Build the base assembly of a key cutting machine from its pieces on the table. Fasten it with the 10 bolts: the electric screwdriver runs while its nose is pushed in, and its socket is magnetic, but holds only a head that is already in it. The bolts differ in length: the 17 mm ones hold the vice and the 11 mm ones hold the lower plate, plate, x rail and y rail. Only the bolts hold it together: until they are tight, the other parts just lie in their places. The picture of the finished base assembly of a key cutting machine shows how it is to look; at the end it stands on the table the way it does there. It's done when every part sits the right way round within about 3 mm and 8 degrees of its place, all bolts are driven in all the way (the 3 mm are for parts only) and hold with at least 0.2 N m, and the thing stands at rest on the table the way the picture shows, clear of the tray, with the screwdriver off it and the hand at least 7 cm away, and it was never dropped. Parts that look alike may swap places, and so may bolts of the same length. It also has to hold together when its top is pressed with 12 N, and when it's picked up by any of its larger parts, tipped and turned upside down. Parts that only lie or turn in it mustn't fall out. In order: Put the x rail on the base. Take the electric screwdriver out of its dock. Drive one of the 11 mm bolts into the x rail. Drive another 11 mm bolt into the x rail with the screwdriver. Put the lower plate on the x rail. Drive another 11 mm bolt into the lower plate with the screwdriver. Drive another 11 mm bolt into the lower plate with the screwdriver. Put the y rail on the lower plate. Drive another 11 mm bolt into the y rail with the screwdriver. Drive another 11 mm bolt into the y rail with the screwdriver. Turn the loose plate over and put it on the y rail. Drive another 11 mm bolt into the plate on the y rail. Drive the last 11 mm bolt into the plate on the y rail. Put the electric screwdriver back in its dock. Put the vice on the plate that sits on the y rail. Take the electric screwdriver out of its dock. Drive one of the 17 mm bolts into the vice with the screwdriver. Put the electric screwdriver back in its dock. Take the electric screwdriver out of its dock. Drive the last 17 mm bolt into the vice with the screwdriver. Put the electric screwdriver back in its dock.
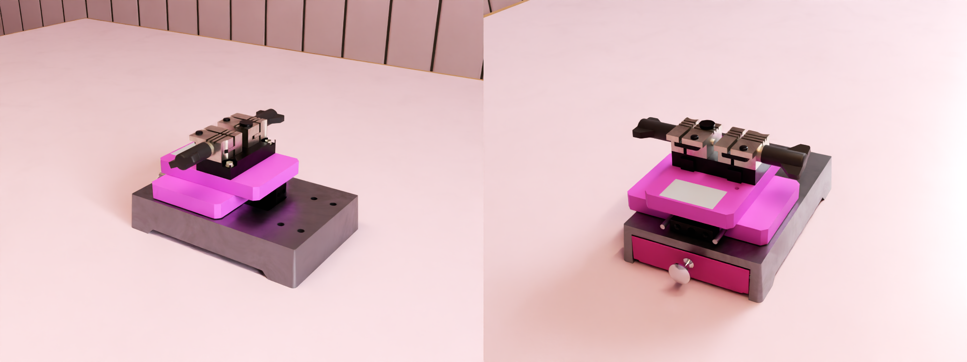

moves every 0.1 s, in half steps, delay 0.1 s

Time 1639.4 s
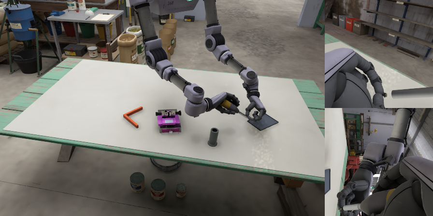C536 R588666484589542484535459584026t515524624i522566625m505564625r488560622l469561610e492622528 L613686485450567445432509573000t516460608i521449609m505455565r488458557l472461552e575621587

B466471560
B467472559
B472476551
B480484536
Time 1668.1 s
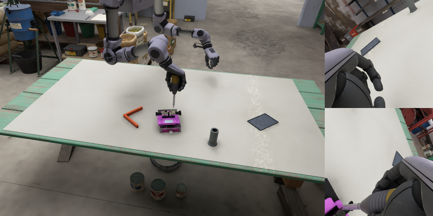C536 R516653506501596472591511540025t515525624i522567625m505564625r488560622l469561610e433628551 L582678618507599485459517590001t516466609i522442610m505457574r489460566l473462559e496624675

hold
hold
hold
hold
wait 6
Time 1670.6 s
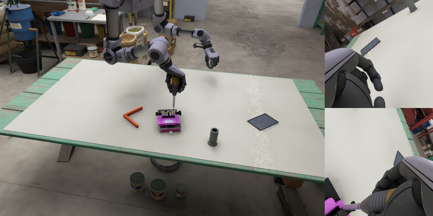C536 R517656507501596472591511540025t515525624i522567625m505564625r488560622l469561610e433627552 L582678618507599485459517590001t516466609i522442610m505457574r489460566l473462559e496624675

R498510500
R500510500
R500510500
R502506500
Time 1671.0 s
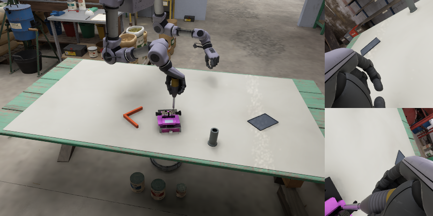C536 R516658507501596472591511540025t515525624i522567625m505564625r488560622l469561610e432627553 L582678618507599485459517590001t516466609i522442610m505457574r489460566l473462559e496624675

R500504500
R500502500
R500500500
hold
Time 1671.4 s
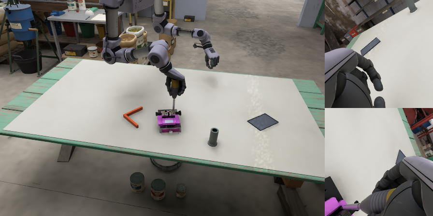C536 R517660507501596472591511540025t515525624i522567625m505564625r488560622l469561610e432627553 L582678618507599485459517590001t516466609i522442610m505457574r489460566l473462559e496624675

hold
hold
hold
hold
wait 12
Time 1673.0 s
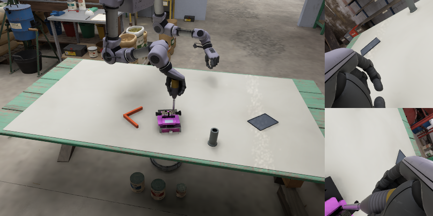C536 R517660507501596472591511540025t515525624i522567625m505564625r488560622l469561610e432627553 L582678618507599485459517590001t516466609i522442610m505457574r489460566l473462559e496624675

hold
hold
hold
hold
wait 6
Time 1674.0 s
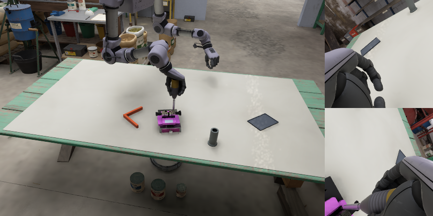C536 R517660507501596472591511540025t515525624i522567625m505564625r488560622l469561610e432627553 L582678618507599485459517590001t516466609i522442610m505457574r489460566l473462559e496624675

hold
hold
hold
hold
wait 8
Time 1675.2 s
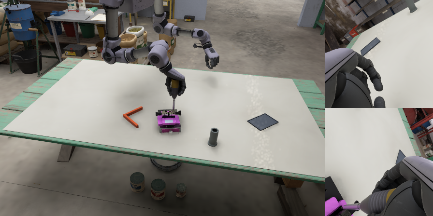C536 R517660507501596472591511540025t515525624i522567625m505564625r488560622l469561610e432627553 L582678618507599485459517590001t516466609i522442610m505457574r489460566l473462559e496624675

hold
hold
hold
hold
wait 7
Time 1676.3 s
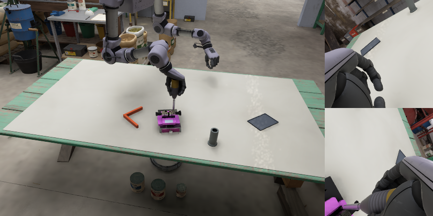C536 R517660507501596472591511540025t515525624i522567625m505564625r488560622l469561610e432627553 L582678618507599485459517590001t516466609i522442610m505457574r489460566l473462559e496624675

hold
hold
hold
hold
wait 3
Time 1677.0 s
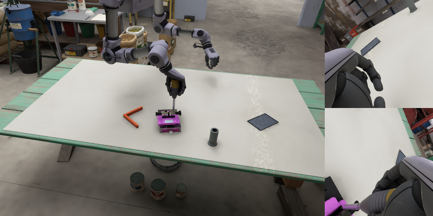C536 R517660507501596472591511540025t515525624i522567625m505564625r488560622l469561610e432627553 L582678618507599485459517590001t516466609i522442610m505457574r489460566l473462559e496624675

hold
hold
hold
hold
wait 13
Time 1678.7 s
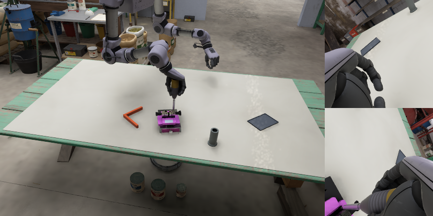C536 R517660507501596472591511540025t515525624i522567625m505564625r488560622l469561610e432627553 L582678618507599485459517590001t516466609i522442610m505457574r489460566l473462559e496624675

hold
hold
hold
hold
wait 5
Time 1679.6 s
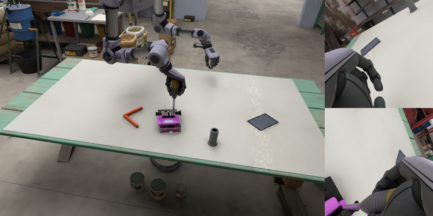C536 R517660507501596472591511540025t515525624i522567625m505564625r488560622l469561610e432627553 L582678618507599485459517590001t516466609i522442610m505457574r489460566l473462559e496624675

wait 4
R500500500
R500500498
R500502498
R500506498
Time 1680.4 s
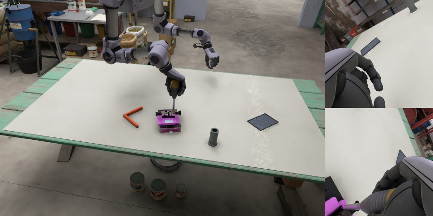C536 R517660507501596472591511540025t515525624i522567625m505564625r488560622l469561610e432627553 L582678618507599485459517590001t516466609i522442610m505457574r489460566l473462559e496624675

R498508500
R498508500
R500508500
R502508500
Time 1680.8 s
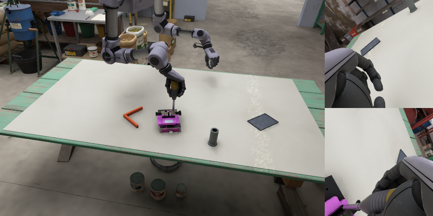C536 R516662506501596472591511540025t515525624i522567625m505564625r488560622l469561610e431627553 L582678618507599485459517590001t516466609i522442610m505457574r489460566l473462559e496624675

R502508500
R500508500
R500506500
R500498500
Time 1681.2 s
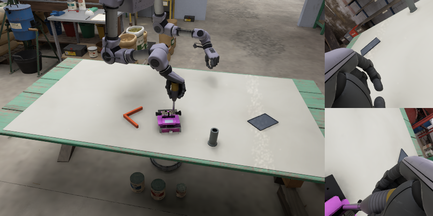C536 R517664506501596472591511540025t515525624i522567625m505564625r488560622l469561610e431627553 L582678618507599485459517590001t516466609i522442610m505457574r489460566l473462559e496624675

hold
hold
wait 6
R498502500500502500500m499491497
R498504500
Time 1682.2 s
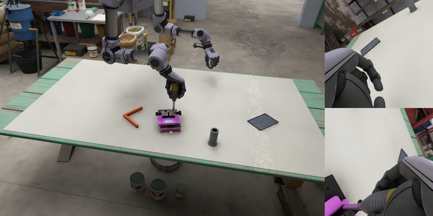C536 R517664506501596472591511540025t515525624i522567625m505564625r488560622l469561610e431627553 L582678618507599485459517590001t516466609i522442610m505457574r489460566l473462559e496624675

R498506500
R498508500
hold
R497506503
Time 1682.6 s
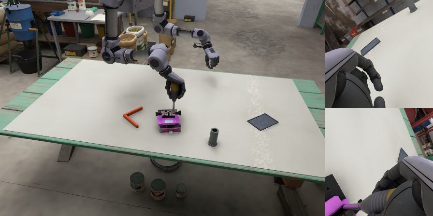C536 R516664506501596472591511539025t515525624i522567625m505564625r488560622l469561610e431627553 L582678618507599484459517590001t516466609i522442610m505457574r489460566l473462559e496624675

R497508503
R498508500500502502500
hold
hold
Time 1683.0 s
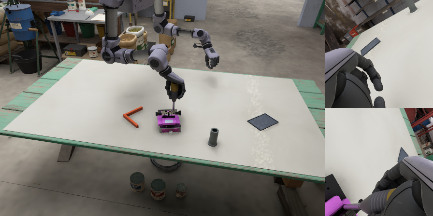C536 R516665506500596472592511539025t515525624i522567625m505564625r488560622l469561610e431627553 L582678618507599484459517590001t516466609i522442610m505457574r489460566l473462559e496624675

R497508503
hold
hold
R498508500
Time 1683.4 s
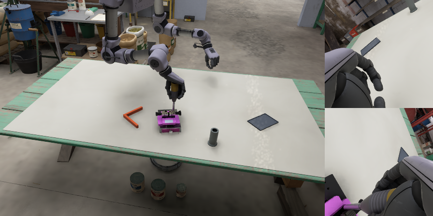C536 R516665506500596471592511539025t514525624i522567625m505564625r488560622l469561610e431627554 L582678618507599484459517590001t516466609i522442610m505457574r489460566l473462559e496624675

R498508500500502500500
hold
R497508503
R498508500500500502500
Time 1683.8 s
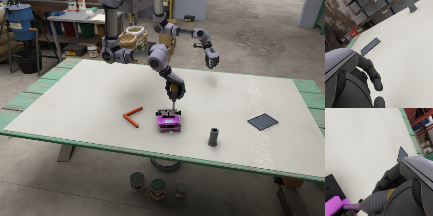C536 R516665506501596471592511538025t514525624i522567625m505564625r488560622l469561610e431627554 L582678618507599484459517590001t516466609i522442610m505457574r489460566l473462559e496624675

R498508500
hold
hold
hold
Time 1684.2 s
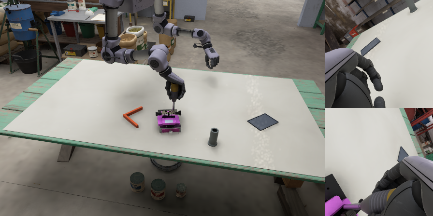C536 R516665506500596472592511538025t514525624i522567625m505564625r488560622l469561610e431627554 L582678618507599484459517590001t516466609i522442610m505457574r489460566l473462559e496624675

hold
hold
hold
R499508502
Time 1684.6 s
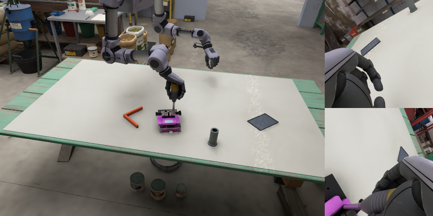C536 R516665506500596472592511538025t514525624i522567625m505564625r488560622l469561610e431627554 L582678618507599484459517590001t516466609i522442610m505457574r489460566l473462559e496624675

hold
hold
R497508503
R499508502500502500500
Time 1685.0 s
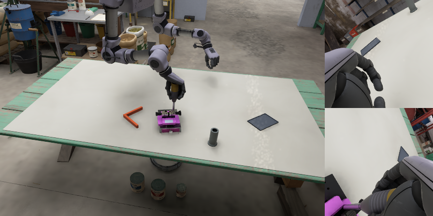C536 R516665506500596471592511538025t514525624i522567625m505564625r488560622l469561610e431627554 L582678618507599484459517590001t516466609i522442610m505457574r489460566l473462559e496624675

hold
R498508500
R498508500
hold
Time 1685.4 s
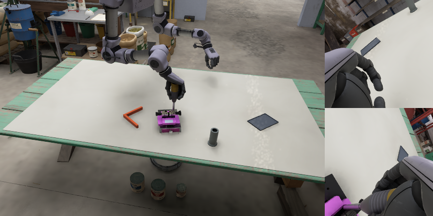C536 R516666506500596471592511537025t514525624i522567625m505564625r488560622l469561610e431627555 L582678618507599484459517590001t516466609i522442610m505457574r489460566l473462559e496624675

R499508502
R499508502500502502500
hold
R498508500
